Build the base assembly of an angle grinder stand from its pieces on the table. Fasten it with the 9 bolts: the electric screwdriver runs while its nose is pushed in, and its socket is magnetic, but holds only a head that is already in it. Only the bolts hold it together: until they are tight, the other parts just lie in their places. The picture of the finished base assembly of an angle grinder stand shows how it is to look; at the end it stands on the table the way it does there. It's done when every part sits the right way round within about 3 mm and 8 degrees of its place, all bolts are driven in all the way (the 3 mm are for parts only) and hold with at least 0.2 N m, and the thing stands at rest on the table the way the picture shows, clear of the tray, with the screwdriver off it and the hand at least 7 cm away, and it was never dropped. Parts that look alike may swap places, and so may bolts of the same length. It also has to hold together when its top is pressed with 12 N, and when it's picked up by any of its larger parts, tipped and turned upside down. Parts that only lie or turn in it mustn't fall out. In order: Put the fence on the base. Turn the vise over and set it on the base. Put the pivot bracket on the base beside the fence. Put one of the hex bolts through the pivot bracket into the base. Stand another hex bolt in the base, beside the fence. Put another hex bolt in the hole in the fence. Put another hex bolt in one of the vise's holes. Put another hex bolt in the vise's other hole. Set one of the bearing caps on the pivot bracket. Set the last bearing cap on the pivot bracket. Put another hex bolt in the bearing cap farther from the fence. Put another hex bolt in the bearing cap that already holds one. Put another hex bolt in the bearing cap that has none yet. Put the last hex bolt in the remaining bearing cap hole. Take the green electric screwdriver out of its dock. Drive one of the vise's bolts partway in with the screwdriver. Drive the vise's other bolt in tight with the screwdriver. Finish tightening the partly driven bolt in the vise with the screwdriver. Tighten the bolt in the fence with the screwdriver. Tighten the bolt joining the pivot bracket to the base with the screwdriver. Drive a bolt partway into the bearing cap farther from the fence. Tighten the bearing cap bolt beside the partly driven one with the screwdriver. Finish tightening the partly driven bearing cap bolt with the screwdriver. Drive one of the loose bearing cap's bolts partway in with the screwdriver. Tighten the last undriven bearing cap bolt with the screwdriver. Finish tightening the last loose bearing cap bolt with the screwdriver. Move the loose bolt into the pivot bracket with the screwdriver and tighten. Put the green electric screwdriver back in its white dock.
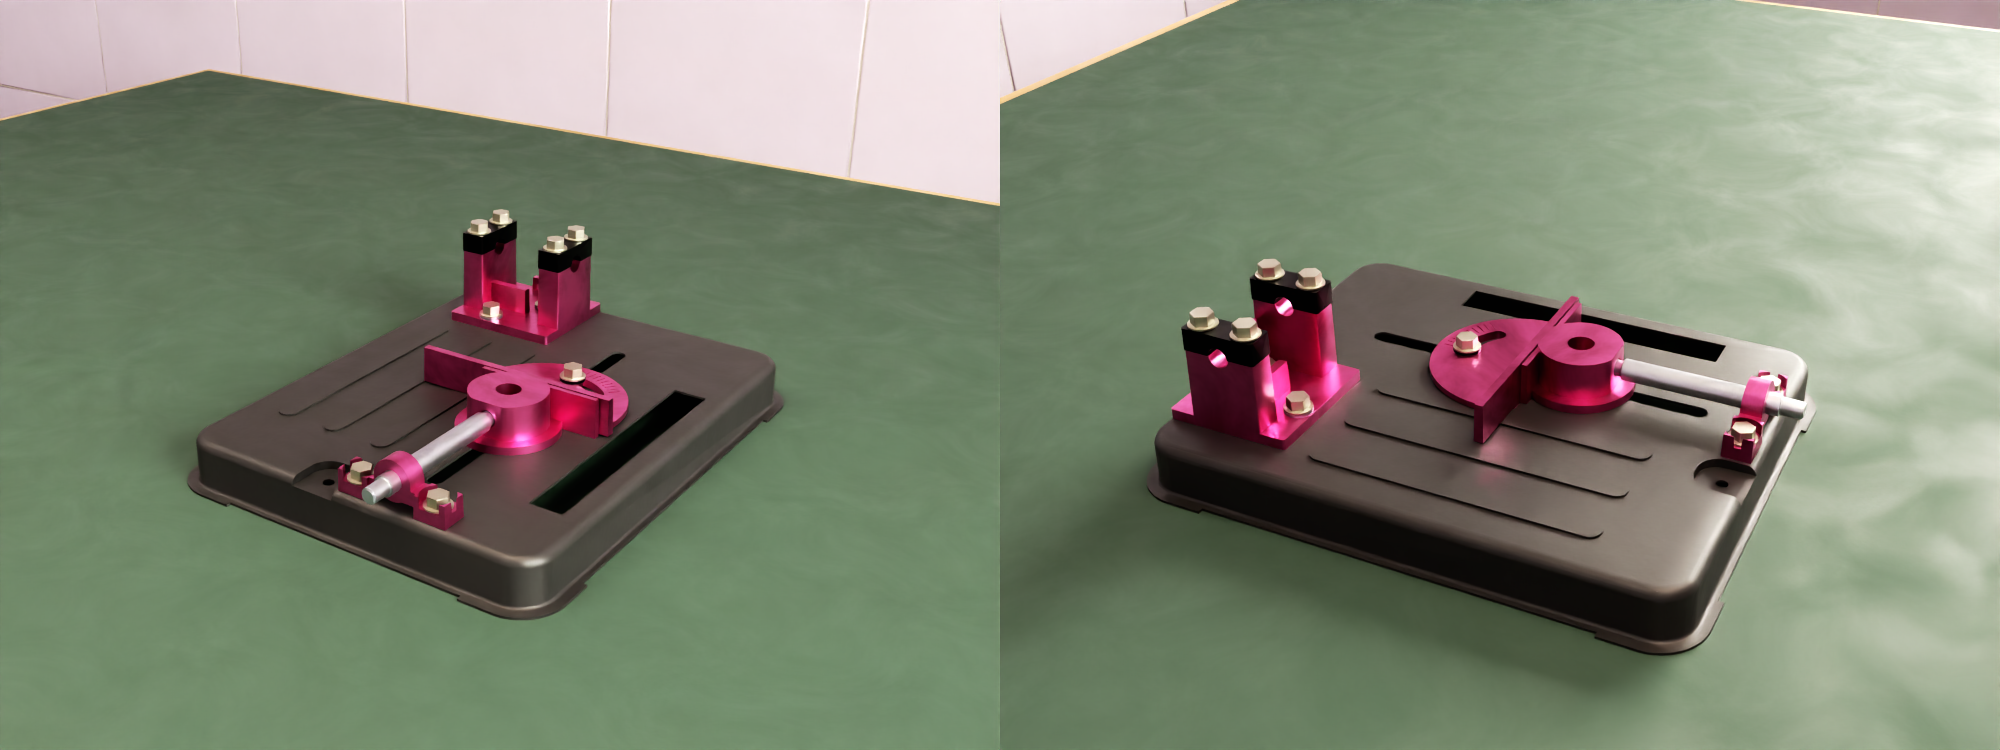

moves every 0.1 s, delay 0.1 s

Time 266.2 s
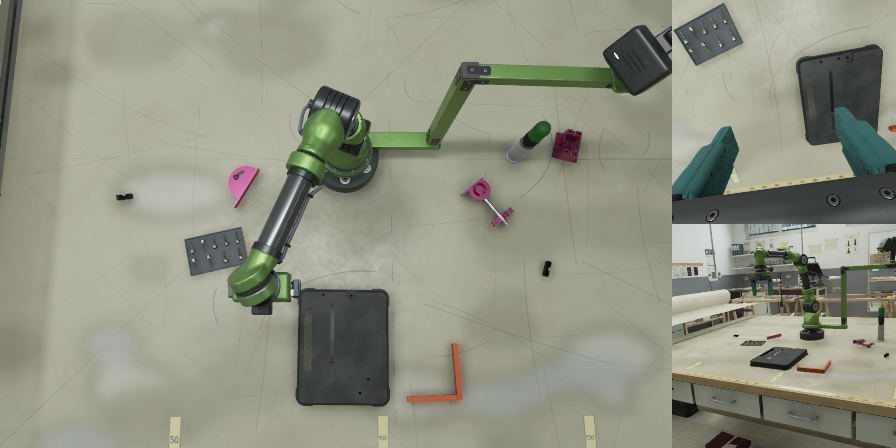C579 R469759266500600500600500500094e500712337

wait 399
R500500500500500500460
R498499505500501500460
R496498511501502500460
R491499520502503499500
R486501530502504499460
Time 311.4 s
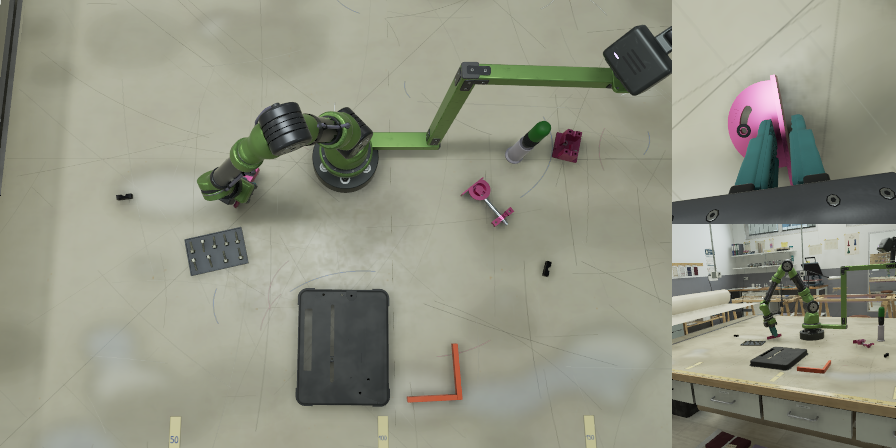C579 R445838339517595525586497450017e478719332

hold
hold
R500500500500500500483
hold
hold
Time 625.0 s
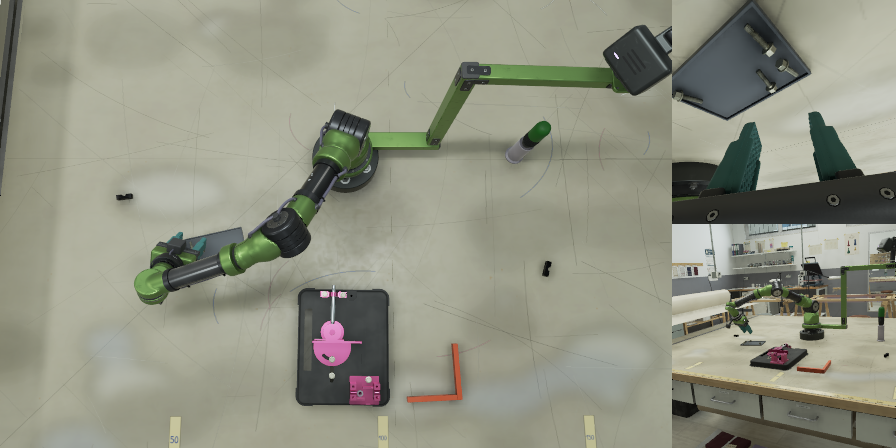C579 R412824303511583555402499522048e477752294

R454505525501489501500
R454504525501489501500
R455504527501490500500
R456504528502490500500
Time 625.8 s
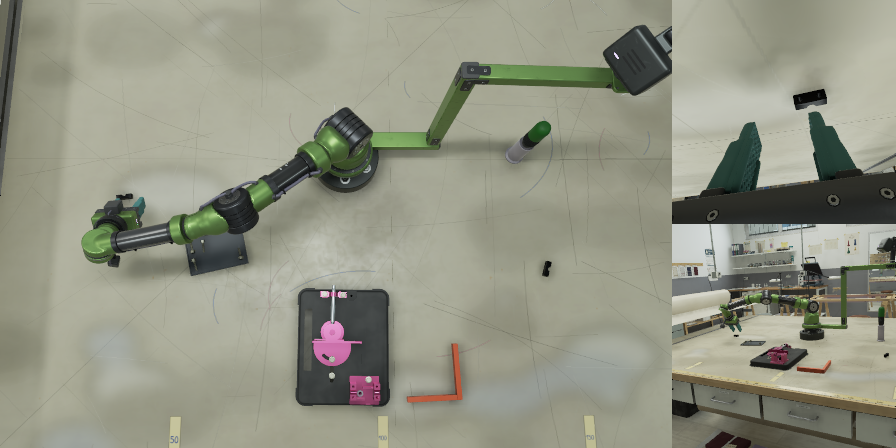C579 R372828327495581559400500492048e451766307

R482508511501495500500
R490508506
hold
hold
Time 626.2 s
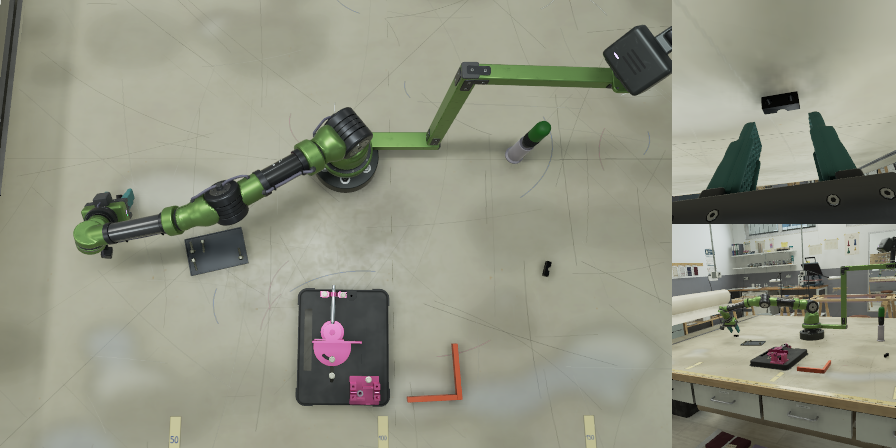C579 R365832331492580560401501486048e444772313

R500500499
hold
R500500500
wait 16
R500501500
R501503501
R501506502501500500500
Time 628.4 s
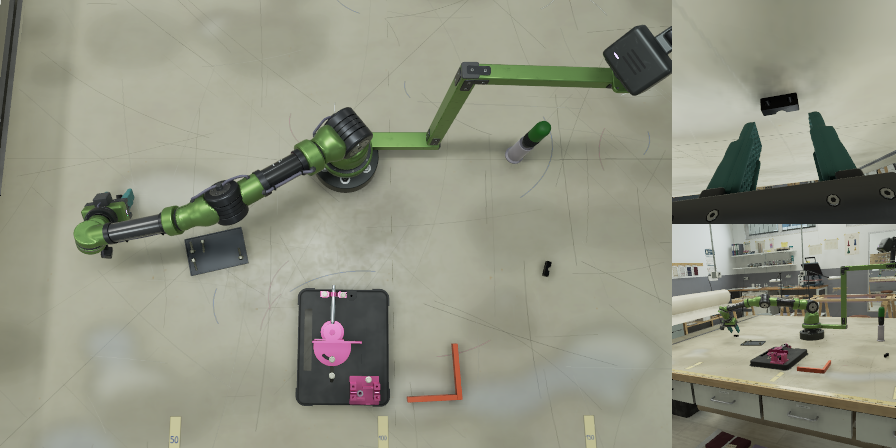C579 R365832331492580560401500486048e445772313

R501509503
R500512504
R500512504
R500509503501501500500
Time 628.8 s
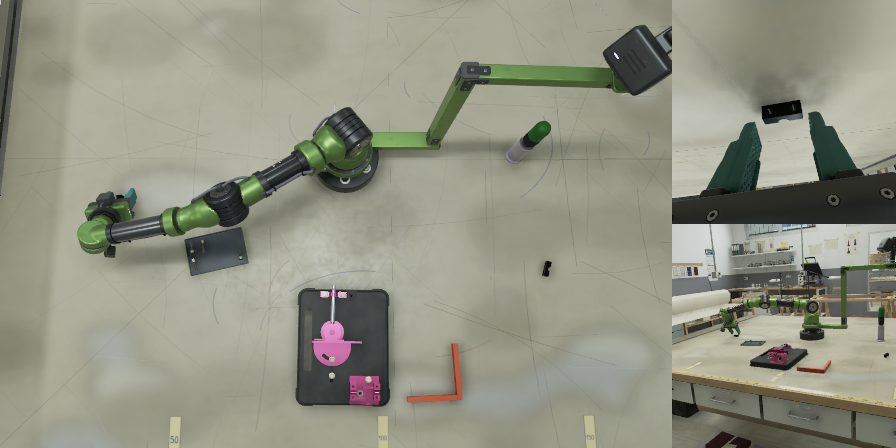C579 R365836332492579560401500486048e444774312

R500506502
R499503501
hold
R500501500
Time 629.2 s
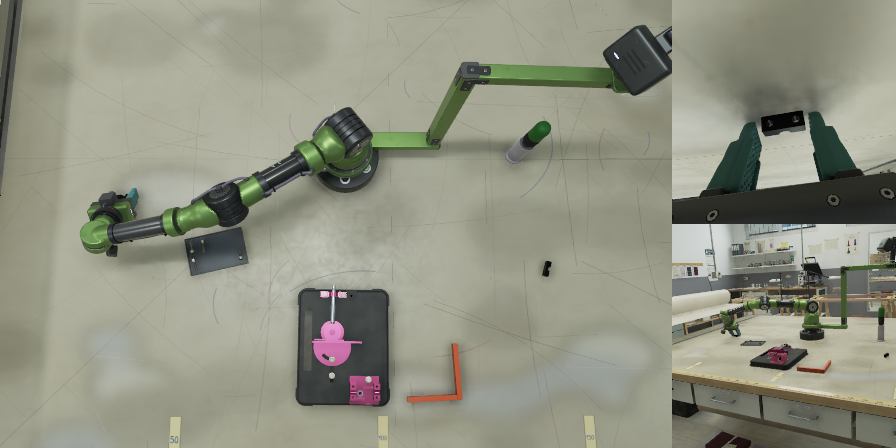C579 R365839333492579561401500487048e444776313

R500501500500500500479
hold
hold
hold
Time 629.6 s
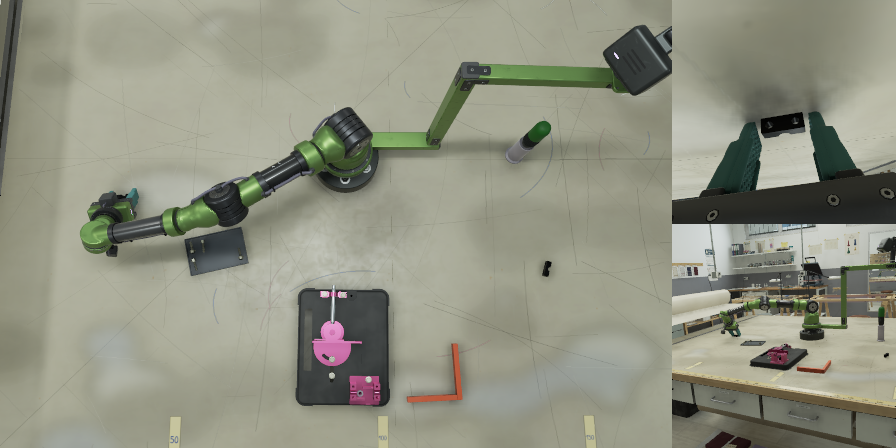C579 R365839333492579561401500487047e444776313

hold
hold
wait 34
R500498500
R501495500
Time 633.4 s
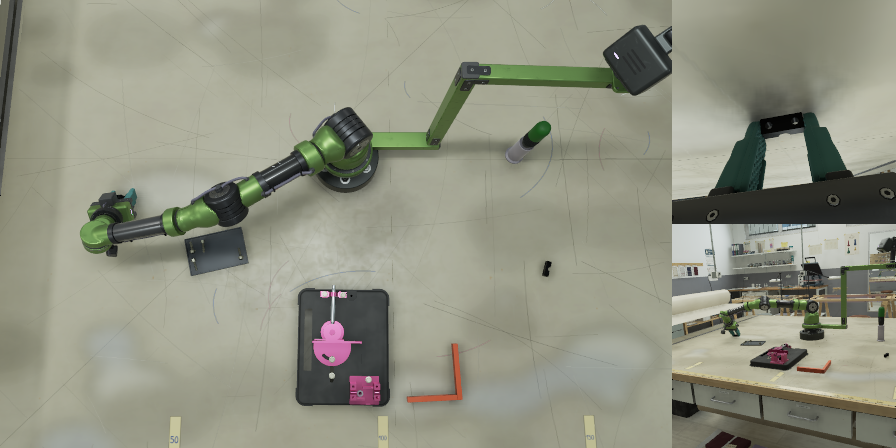C579 R365839333492579561401500487038e444776313

R504489497499499498500
R509483493498497496500
R517478487497496493500
R525476480497496490500
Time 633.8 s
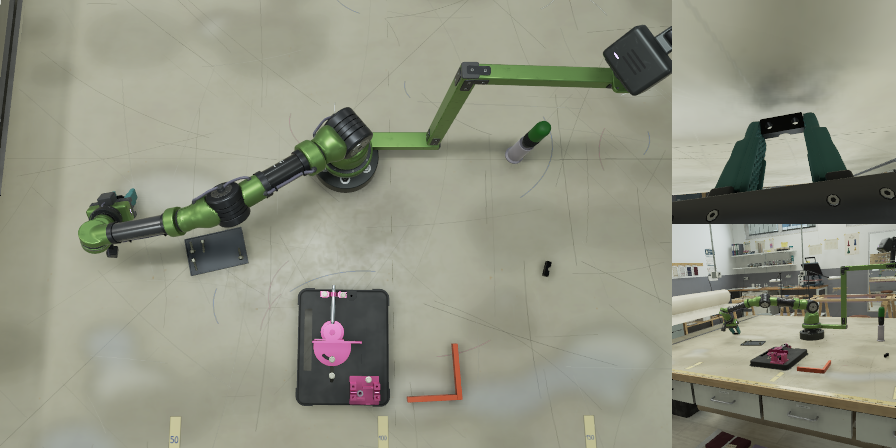C579 R369832330495581559402506483038e447769311

R532477474496495488500
R539481468495493486500
R543486465494493485500
R543489465494493485500
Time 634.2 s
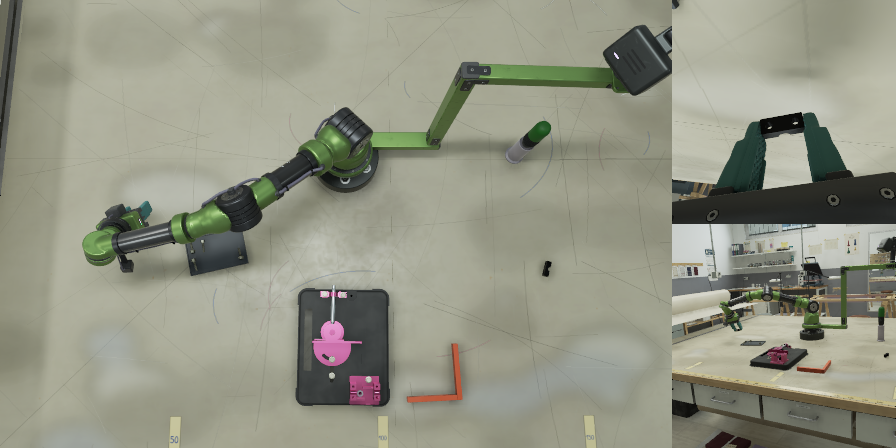C579 R383824319504585553406521474038e453760307

R543491466494492485500
R543492466493492486500
R543493466493493486500
R542494465493493486500
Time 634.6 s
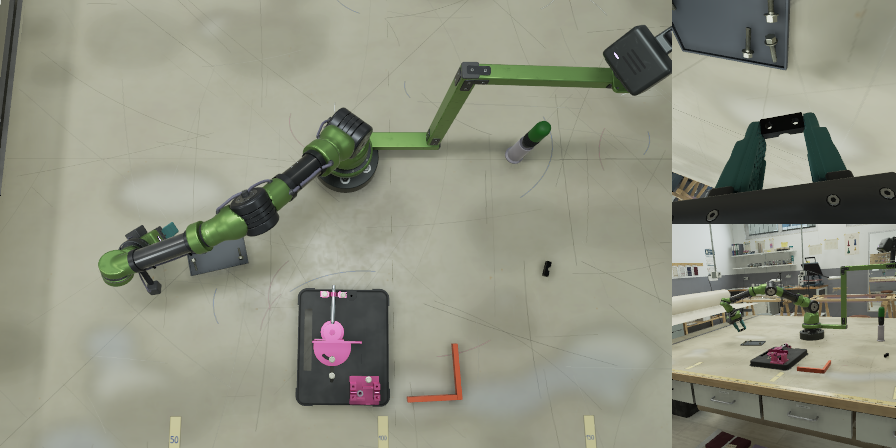C579 R404820302518588545417538458038e464750303

R542496465492492486500
R544497465491492487500
R545496465491492487500
R545496464491492487500
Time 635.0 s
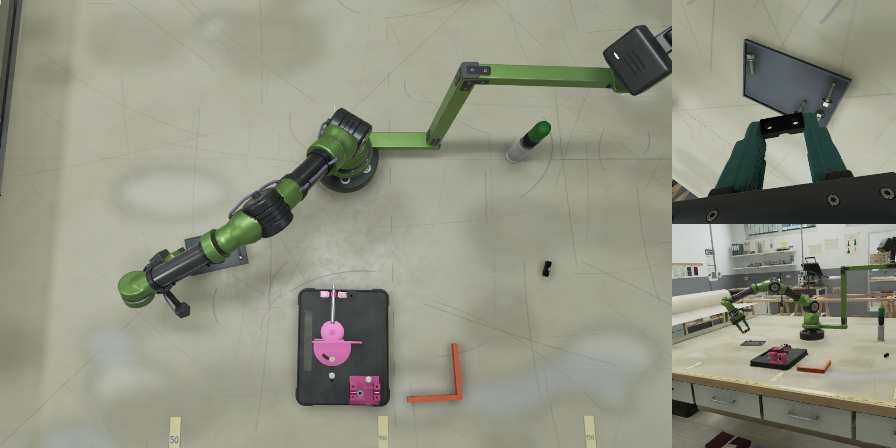C579 R423818286530588537432547443038e471745302

R544497463491493487500
R542497461491493488500
R541498462490492488500
R542499464489492488500
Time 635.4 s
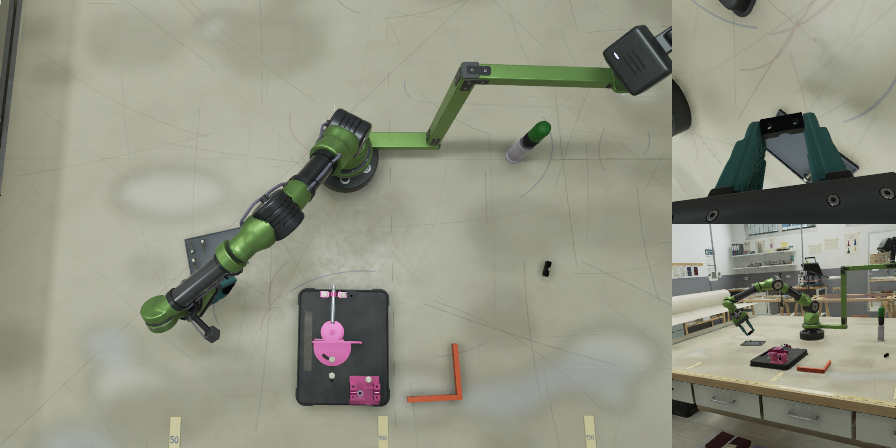C579 R442817269543586529449549429038e475744300

R543499464489493488500
R543499463489493489500
R542499464489493489500
R542499464488493489500
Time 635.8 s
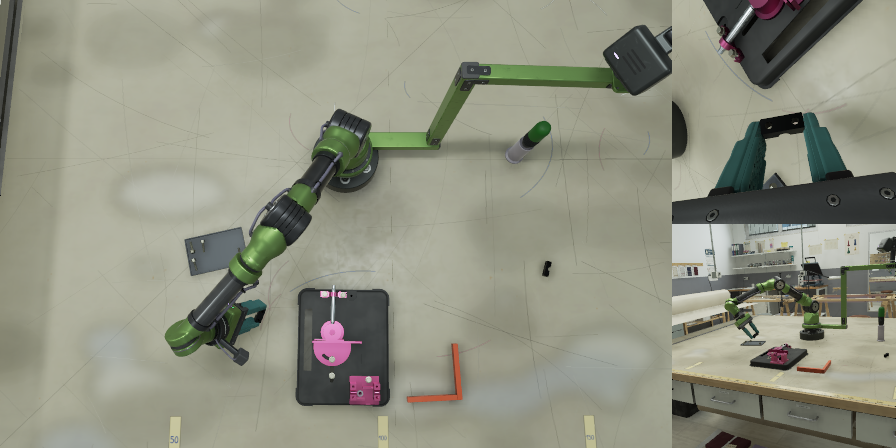C579 R461816253554581520466544417038e478745297

R541499464488494490500
R542500464488494490500
R542500465487494490500
R542500465487494490500
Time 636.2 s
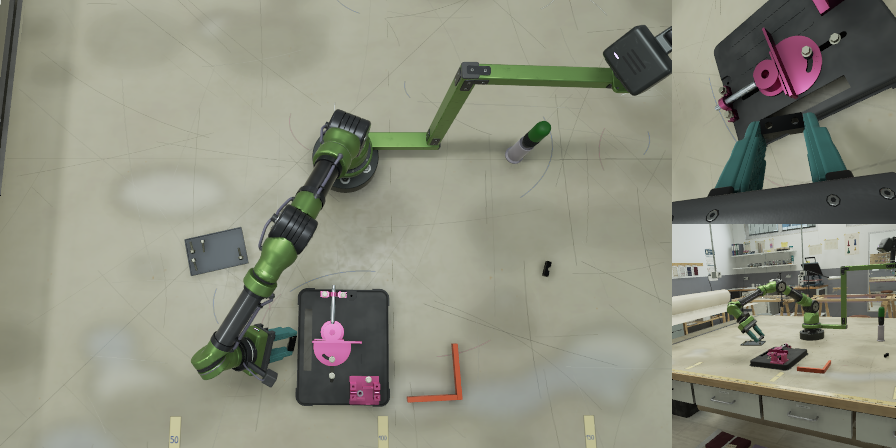C579 R478816239564576513479533408038e481748294

R543501465487494491500
R544502465486494491500
R542504466487495491500
R538506468488496492500
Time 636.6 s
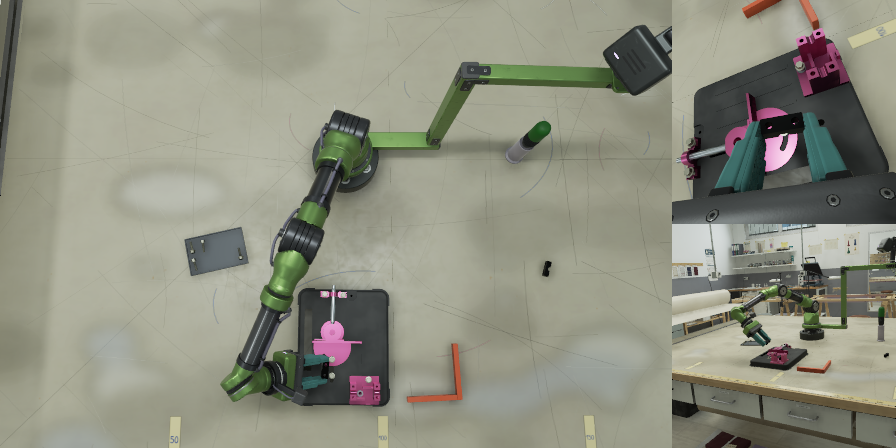C579 R499817222574567505493514401038e485756288

R531507473489497494500
R523508478491497495500
R515508485494498496500
R508507492497500498500
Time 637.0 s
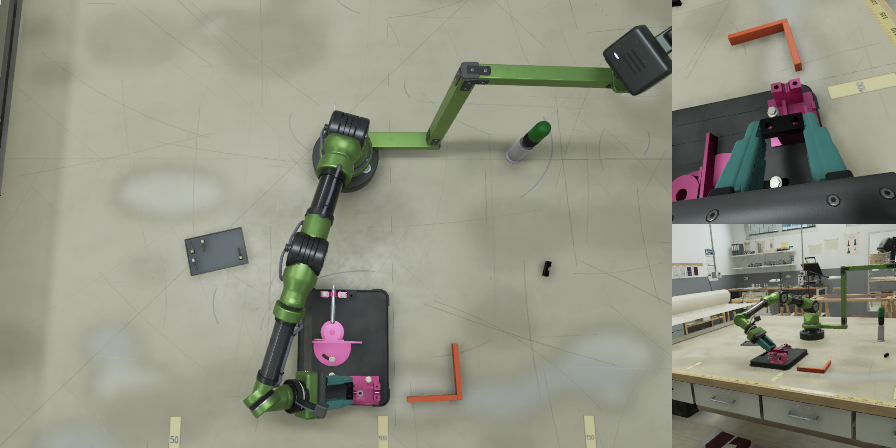C579 R510820213579561500499502400038e487763285

R503504497498500499500
hold
hold
hold
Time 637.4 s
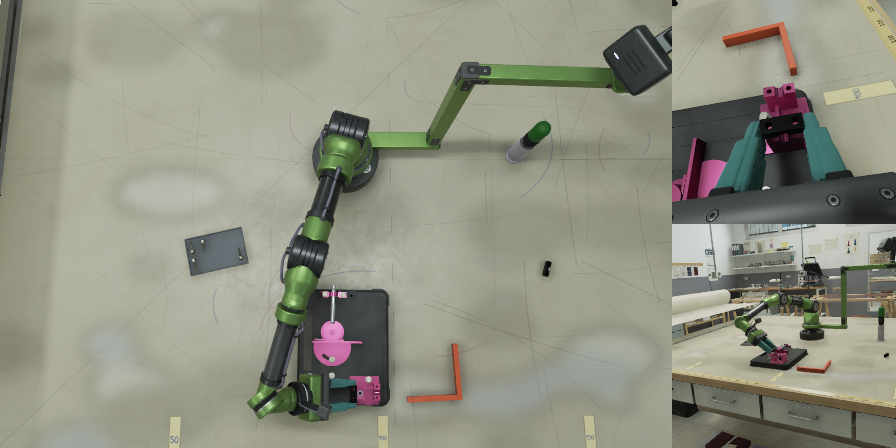C579 R511821212580560499499500400038e487766284

R500500500
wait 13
R500502500
R500504501500501501500
R500505501
R500505500
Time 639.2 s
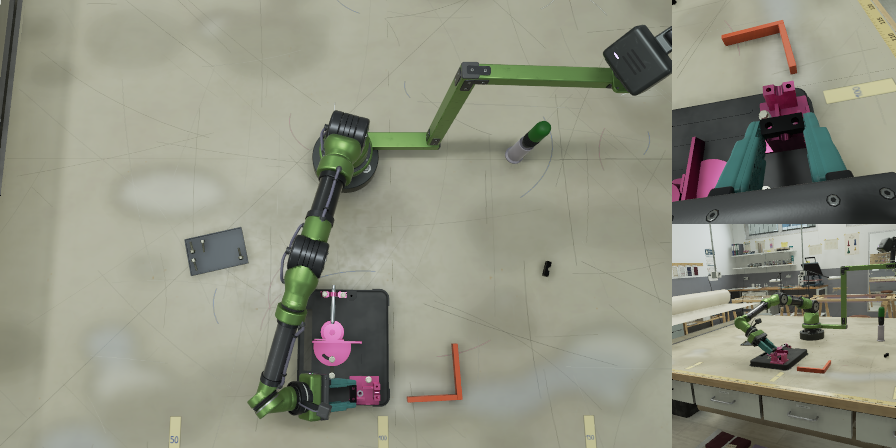C579 R511822212580561499498500400038e487765284

R500505500
R500504500
hold
R500501501
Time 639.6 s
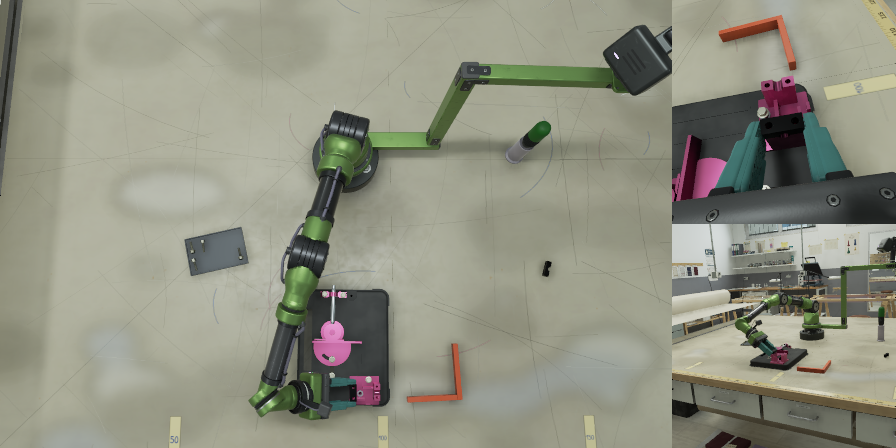C579 R511824212579561498498500400038e487766284

hold
hold
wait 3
R500500500501500500500
hold
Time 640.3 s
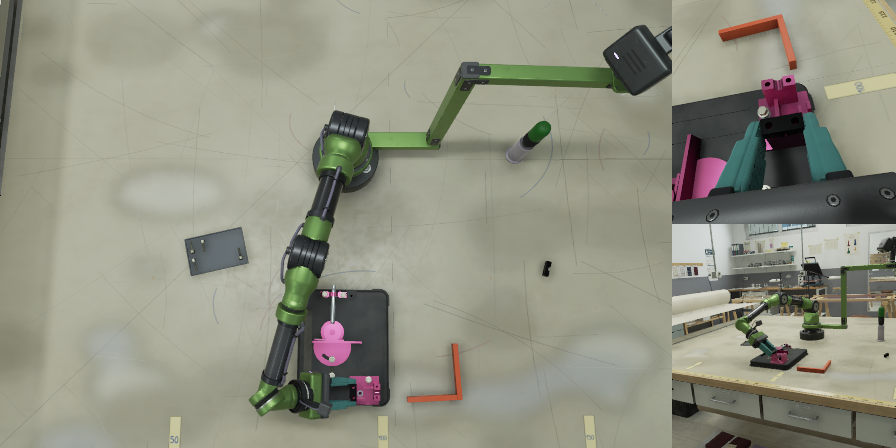C579 R511825212579561498498500400038e487766284

hold
hold
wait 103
R500501500500500500514
R500501500500500500509
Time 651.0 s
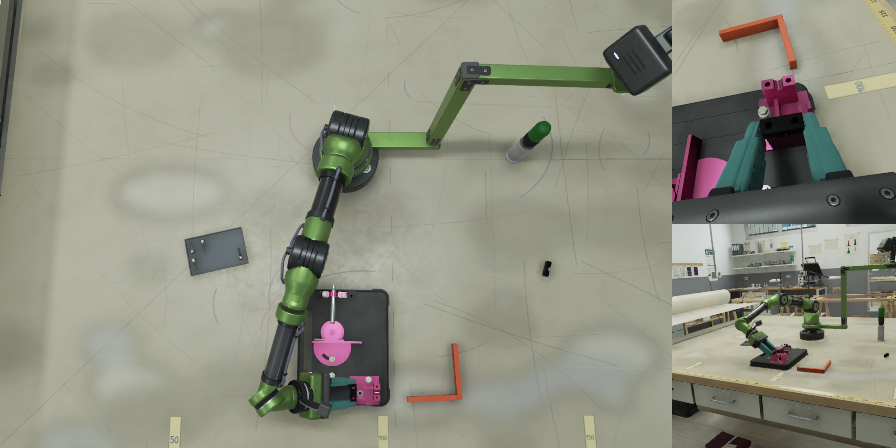C579 R511824212579561499498501400038e487766284

hold
hold
hold
hold
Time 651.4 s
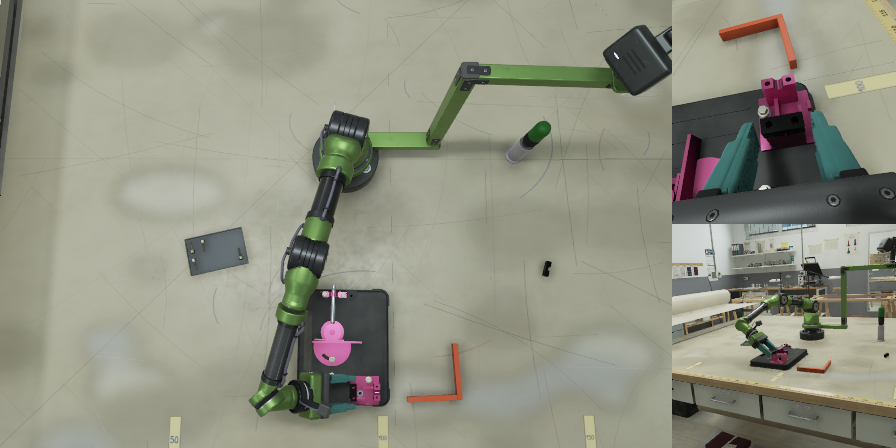C579 R511825212579561499498501400047e487766284

R499497500
R498494500
R496488500499500500500
R494482500498499500500
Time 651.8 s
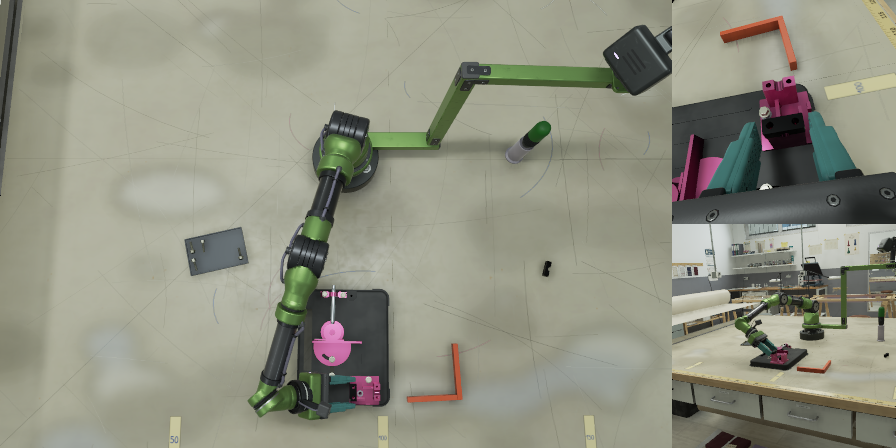C579 R510822212579561498498500400047e487765284

R497476503495497501500
R503472508491494502500
R512472515487490502500
R522476521483487503500
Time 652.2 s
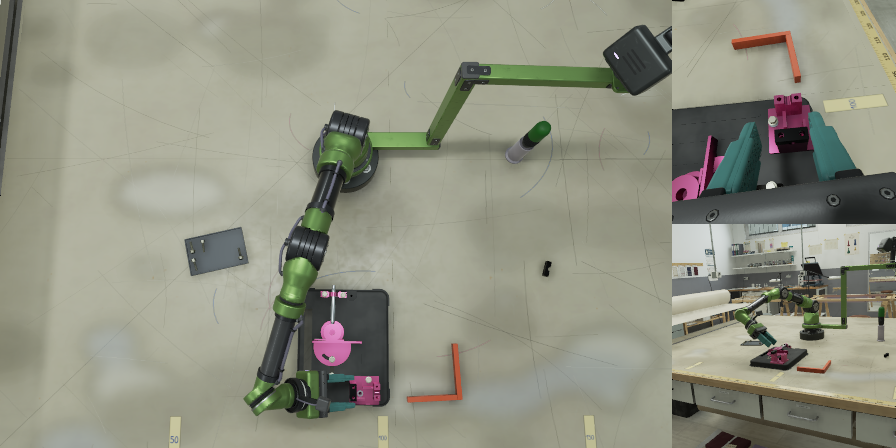C579 R510812215578562497505490401047e487758287

R531480526480485504500
R537484529479484504500
R541489529479483504500
R543494528479483504500
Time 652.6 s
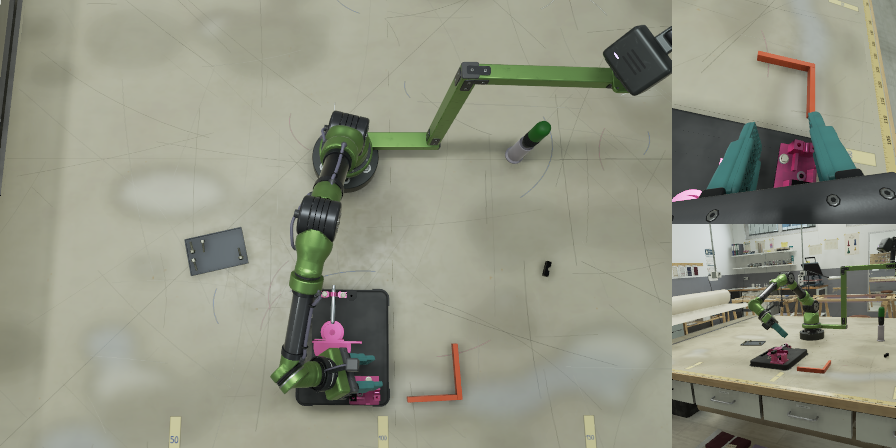C579 R527803228575566495531458415047e495734301

R544496526479483504500
R545497524479483504500
R545497525479482504500
R544498527479482505500
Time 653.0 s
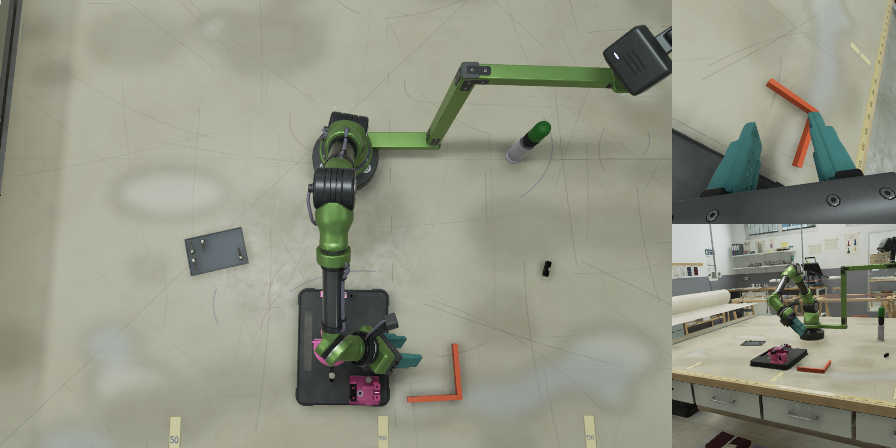C579 R547802239573568493554437444047e502724311

R544499528480482505500
R544499528480482505500
R544501528480482505500
R545503528480482505500
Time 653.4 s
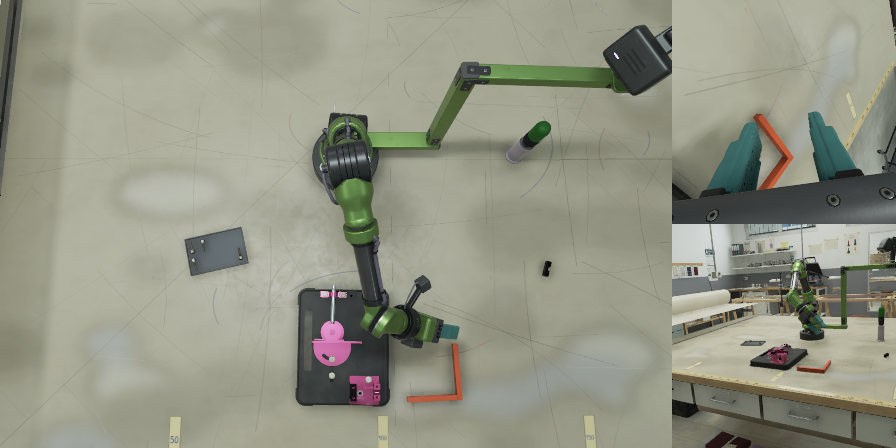C579 R567802252570571490569430483047e507719319

R545504527481482505500
R543505527481482506500
R542506526481481506500
R543506525481481506500
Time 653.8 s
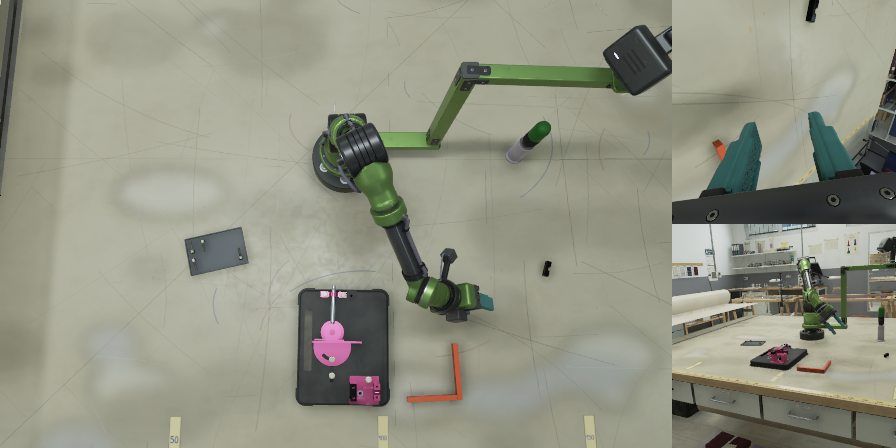C579 R586804263566574488574437524047e513717323

R544507524481481506500
R545509524481481506500
R546511523482481506500
R546514521482480507500
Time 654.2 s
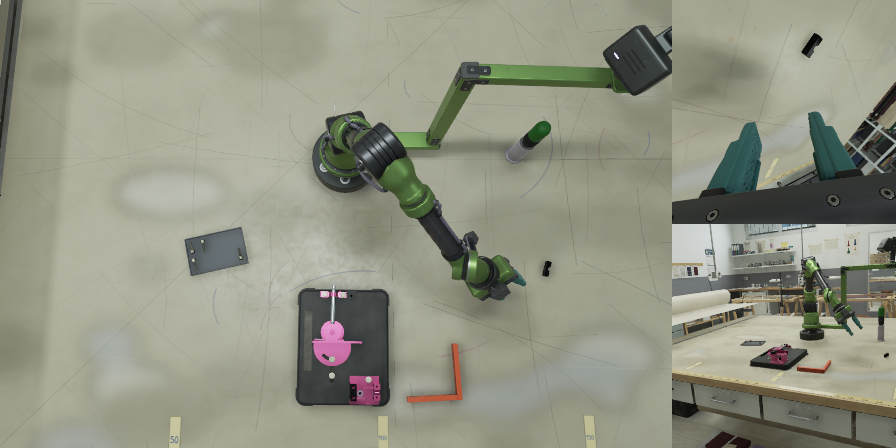C579 R606808274563576485567457561047e521719322

R543517519482480507500
R541520519482480506500
R537525517483481506500
R533530513485483506500
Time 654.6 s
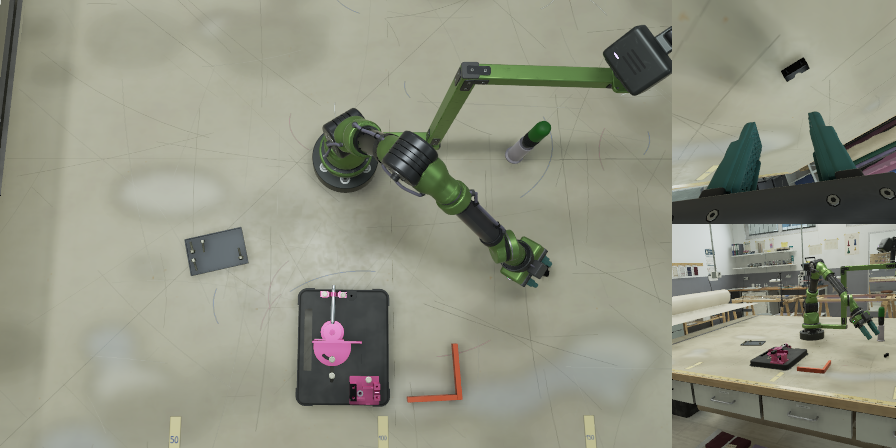C579 R624817282560578483547483587047e536724321

R527531508487486506500
R520528504490489504500
R513522502494493502500
R507515500
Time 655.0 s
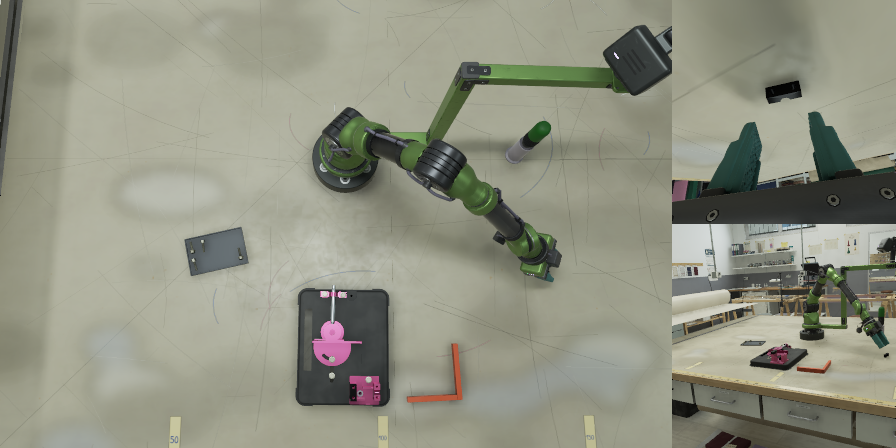C579 R634830285558579481531500595047e548732320

R503508500
R500503500500500500500
hold
R500500500
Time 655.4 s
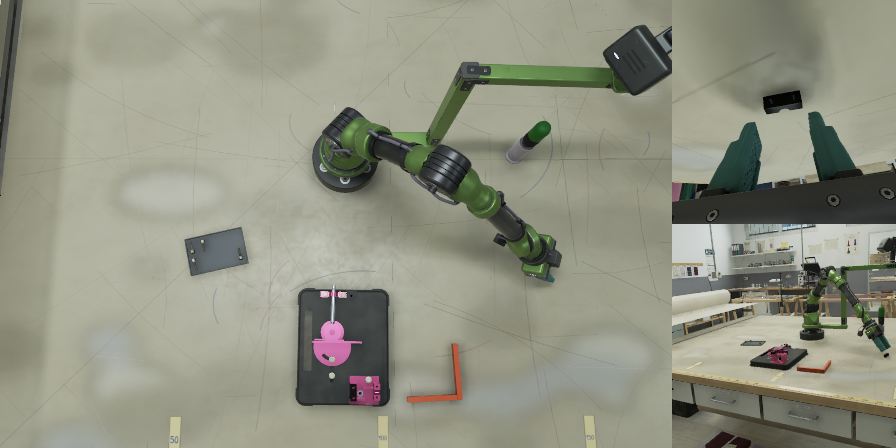C579 R635832285558579481531500595047e549733319

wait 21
R501502500
R502505501
R503508501500499499500
R503510500
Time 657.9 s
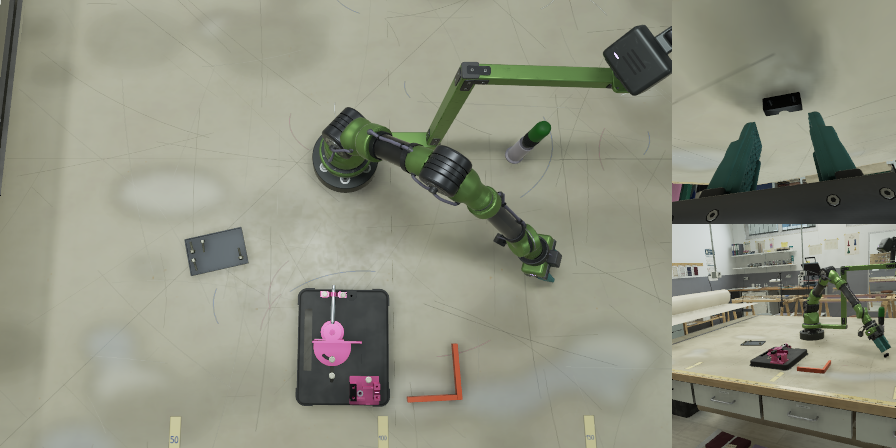C579 R635833285558579482530500595047e550735318

R502511499
R502510500
R502507500
R502504501
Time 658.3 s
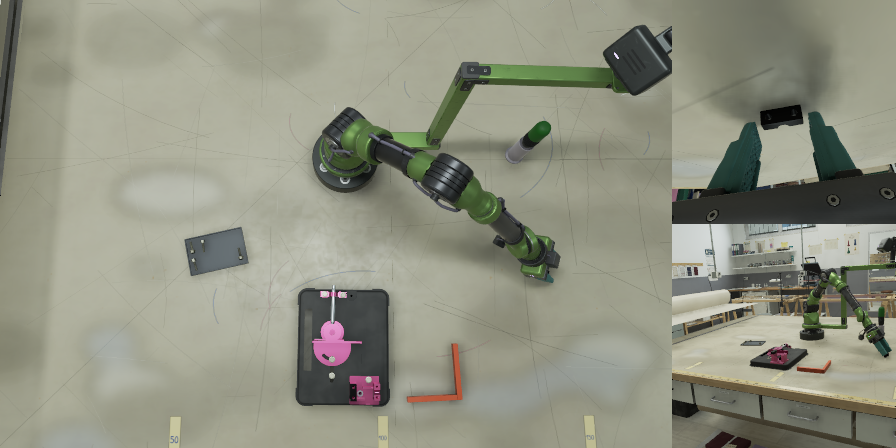C579 R636838285559579482530500595047e552738316

hold
hold
R500500500500500500479
hold
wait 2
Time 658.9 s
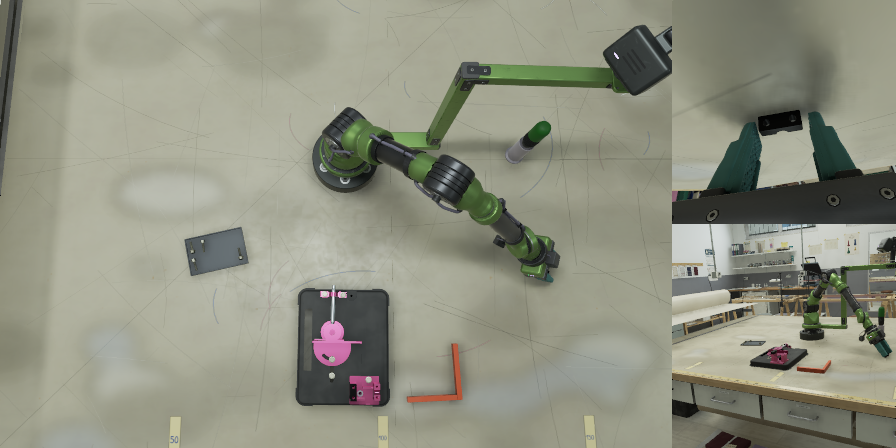C579 R637838285559579482530500595047e552738316

hold
hold
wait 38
R500498500
R500495500500500499500
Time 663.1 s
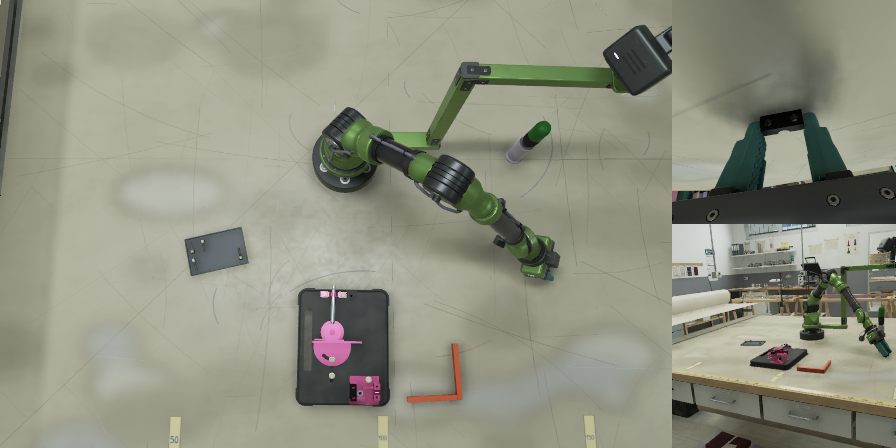C579 R637838285559579482530500595039e552738316

R497489498503503498500
R491482496506507498500
R483478491510511496500
R475476484514516494500
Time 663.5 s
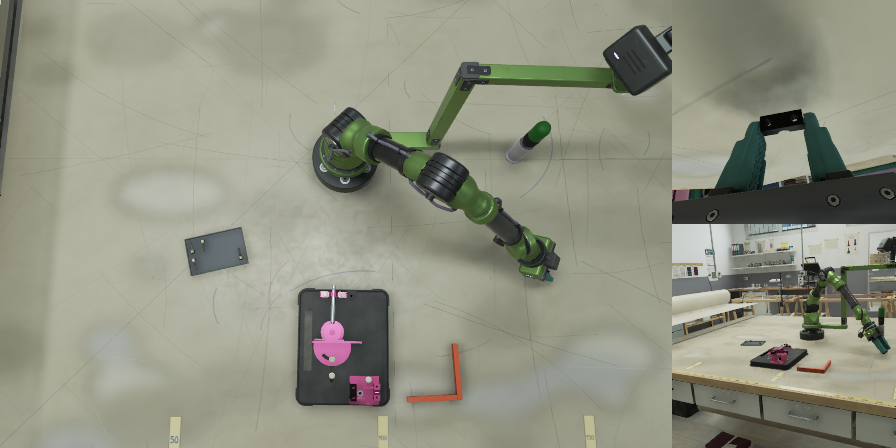C579 R634832284560578483537493593039e549735316

R467477479518519493500
R462480477520522493500
R460484474522523493500
R459487472522523492500
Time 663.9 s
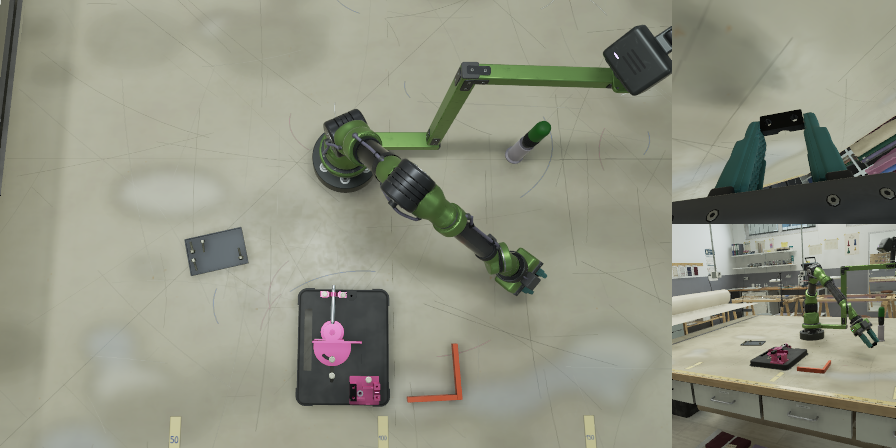C579 R617822273563576485563461567039e528728310

R457490471522522492500
R455492471522522493500
R454494470523522493500
R455497470523522494500e479500498
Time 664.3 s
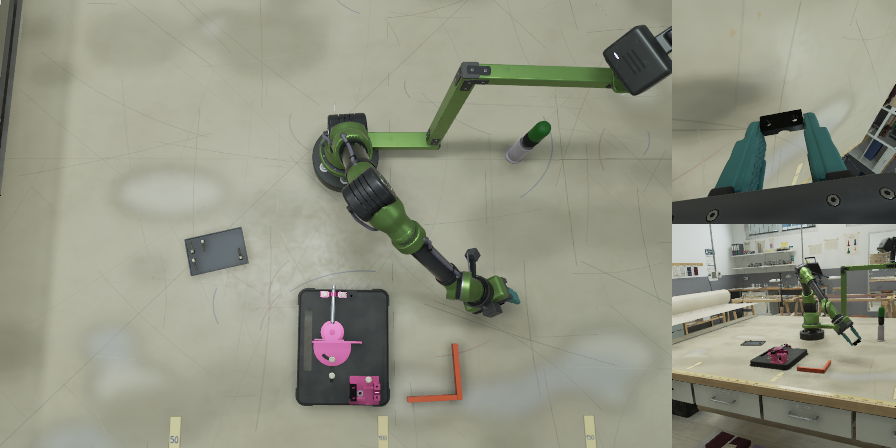C579 R600818262567573488573439531039e515728307

R456498470523521494500
R458496471523521494500
R457497471524521494500
R457498471524521494500
